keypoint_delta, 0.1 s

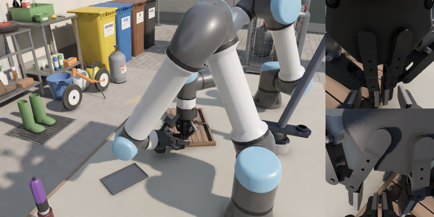R 81 642 955, -1 100 0, -67 -1 74, 5. L 69 648 948, 79 34 51, 54 0 -84, 54. Camera 1454, -1 47 88, 100 2 0

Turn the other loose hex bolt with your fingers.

R499522501501500505506500498 L501500501499500499500499499
